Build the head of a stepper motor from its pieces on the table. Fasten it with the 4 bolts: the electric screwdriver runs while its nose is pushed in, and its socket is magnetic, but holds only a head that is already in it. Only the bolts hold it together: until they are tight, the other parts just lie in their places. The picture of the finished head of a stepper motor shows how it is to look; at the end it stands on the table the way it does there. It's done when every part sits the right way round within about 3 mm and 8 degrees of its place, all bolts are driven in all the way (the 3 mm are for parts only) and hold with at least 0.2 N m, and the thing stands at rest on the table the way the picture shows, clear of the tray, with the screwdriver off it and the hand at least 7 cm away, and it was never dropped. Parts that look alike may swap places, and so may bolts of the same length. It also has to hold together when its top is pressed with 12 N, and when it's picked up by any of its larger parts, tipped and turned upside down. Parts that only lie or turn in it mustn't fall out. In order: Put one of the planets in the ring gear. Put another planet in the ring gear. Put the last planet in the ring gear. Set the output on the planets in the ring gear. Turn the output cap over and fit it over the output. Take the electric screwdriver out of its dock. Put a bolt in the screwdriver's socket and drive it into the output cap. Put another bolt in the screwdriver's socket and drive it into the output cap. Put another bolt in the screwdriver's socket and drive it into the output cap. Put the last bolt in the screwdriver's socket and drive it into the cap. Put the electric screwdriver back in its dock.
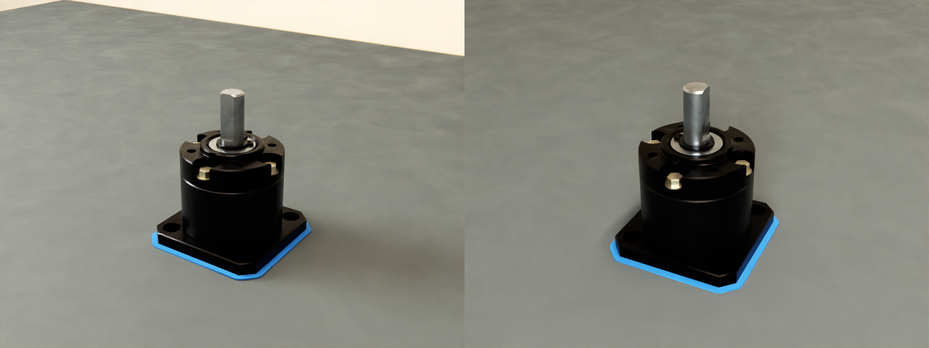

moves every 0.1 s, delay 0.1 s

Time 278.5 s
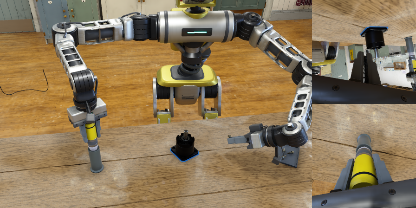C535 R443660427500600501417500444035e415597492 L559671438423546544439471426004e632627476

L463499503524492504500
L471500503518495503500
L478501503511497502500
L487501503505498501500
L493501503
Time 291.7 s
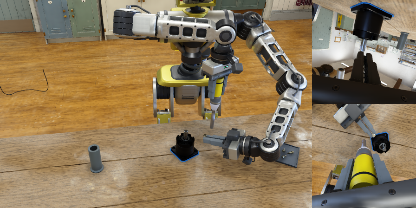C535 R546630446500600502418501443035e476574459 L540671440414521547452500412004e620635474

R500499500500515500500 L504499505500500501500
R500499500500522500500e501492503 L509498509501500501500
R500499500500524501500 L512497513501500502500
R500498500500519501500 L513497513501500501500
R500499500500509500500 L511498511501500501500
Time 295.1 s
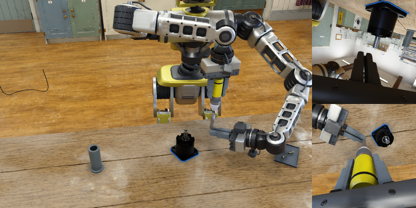C535 R546630446500600502403500476035e476571460 L546668447414518547452501412004e629635479

hold
hold
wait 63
L500500500501500500514
L500501500500500500508
L500501500500500500500
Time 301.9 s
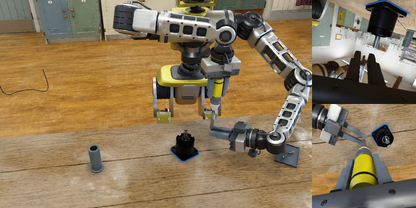C535 R546630446500600502403500476035e476571460 L546668447414518547452501412018e630635479

hold
hold
L501499500
L503499499
R497499502 L507499497
R493500504 L512499495500500498500
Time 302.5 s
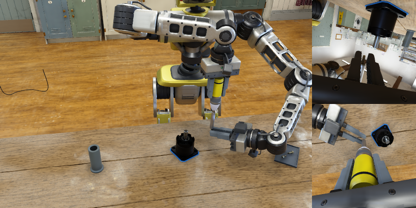C535 R546630446500600502403500476035e476571460 L547668447414518547452501412012e630634479

R486501506 L519500494501499494500
R479504508 L525501493501498489500
R474508511 L531503495502496483500
R473511512 L536505497503495477500
R477514511 L540506498503493473500
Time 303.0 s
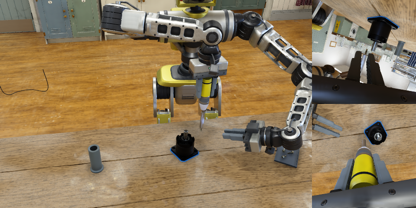C535 R536633451500600501403500476035e467571461 L560669444417534544457513410012e635629480

R483516508500499500500 L542506499502491470500
R490516504 L543507499502489469500
R496513502 L543508498501488470500
R499508500 L543509498500487471500
R500504500 L543511499498485471500
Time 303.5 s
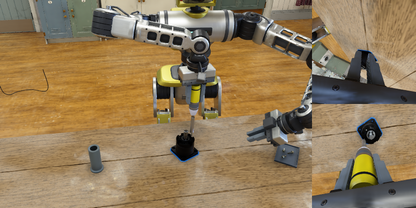C535 R530641453500600501403500475035e459574462 L582673443439573532488532406012e647614486

R500502500 L543512499497484472500
L543514498496483473500
L542515498495482474500
L541514497493482475500
L537515497493484478500
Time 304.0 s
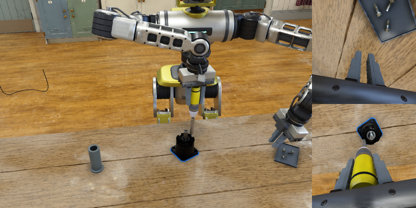C535 R530642453500600501403500475035e459575462 L605680442475596512532520408012e654606493

L531517498493486482500
L523517499495490487500e502499502
Re501498501 L514516500497494492500
L507512500498497496500e499502499
L502508500
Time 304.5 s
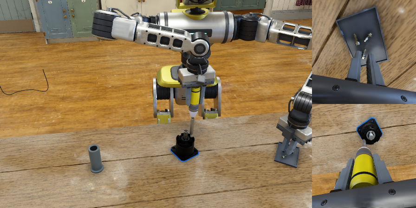C535 R530642453500600501403500475035e459576462 L618688441499600501553501415012e656605496

L501506501
hold
hold
hold
hold
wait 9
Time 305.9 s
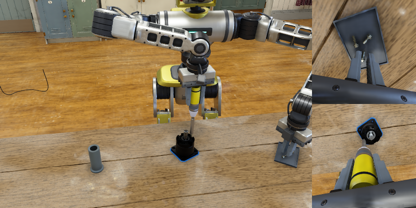C535 R530642453500600501403500475035e460575462 L618690441500600500553500415012e655606496

hold
hold
hold
hold
hold
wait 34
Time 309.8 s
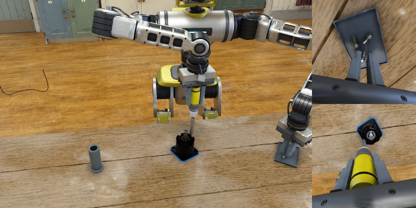C535 R530642453500600501403500475035e460575462 L618690441500600500553500415012e655606496

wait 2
L500502500500500500503
R500500499 L501507500
R500501499 L501510501500500500494
L500510501
R500501500 L500507501
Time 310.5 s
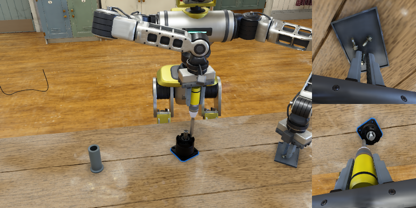C535 R530643453500600501403500475035e460575462 L618693441500600500553500415008e655607495

R500503500
R500503500 L500501500
hold
R500500501
L500500500500500500492
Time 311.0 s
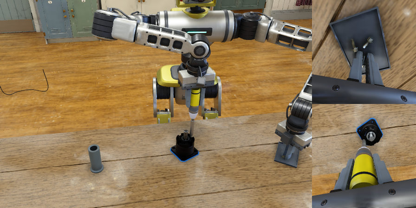C535 R530644453500600501403500475035e460576461 L618695442500600500553500415008e655607495

hold
hold
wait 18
R500500500
R501503500 L500498500
R501505500 L500495500
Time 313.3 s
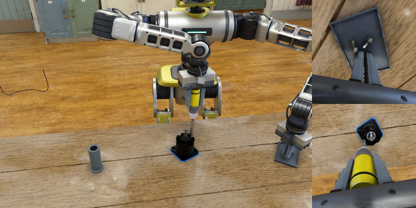C535 R530644453500600501403500475035e460576461 L618695442500600500553500415004e655607495

R500505500 L500491500
R500505500 L499487500500500501500
R500506500 L495483500499500503500
R500507500 L488481499498501507500
L479480498497502511500
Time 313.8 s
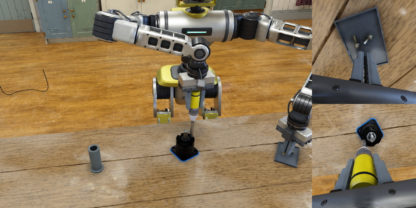C535 R530646453500600501403500475035e460577461 L617689442498600499553501415004e656606496

R500505500 L470481498495503516500
L461484498493505521500
L456485498491505524500
L453485498490505525500
R499505500 L453486498490504526500
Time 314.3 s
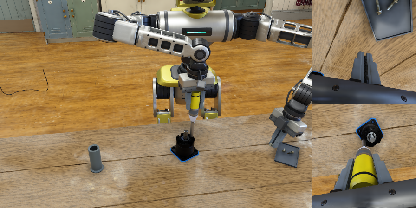C535 R530647453500600501403500475035e460577461 L600679441467594490546507411004e659606502

L452488498490504526500e501509503
L452490498489504526500
L452492497488504526500
L453494498488504526500
L453495498488503526500
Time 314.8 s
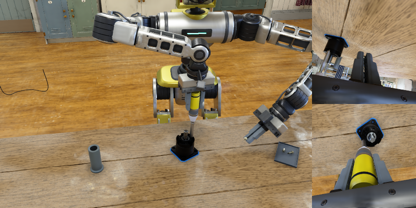C535 R530647453500600501403500475035e460578461 L575673440427565478535508407004e659612503

R500505500 L455496498488502524500
L458498498490501520500
L464499497492501516500
L472499497494500512500
L480500497496500508500
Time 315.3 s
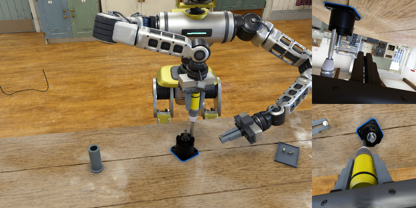C535 R530647453500600501403500475035e460578461 L552671438408527473529502404004e651634502

L487501498
R500505500 L493501499
hold
hold
hold
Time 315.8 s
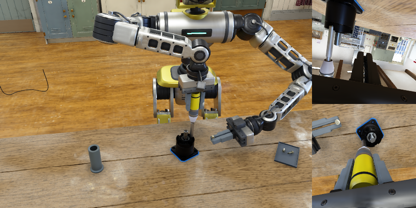C535 R530648453500600501403500475035e460578461 L546671437406519472529500404004e647640501

hold
R499504500
R499505500
hold
hold
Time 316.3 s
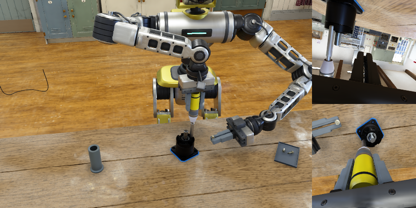C535 R530648453500600501403500475035e460578461 L546671437406519472529500404004e647640501

hold
hold
hold
hold
hold
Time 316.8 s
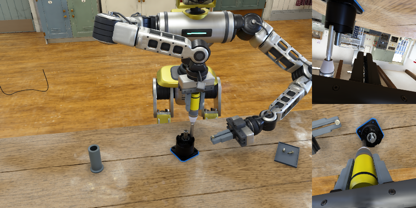C535 R530648453500600501403500475035e460578461 L546671437406519472529500404004e647640501

hold
hold
hold
hold
hold
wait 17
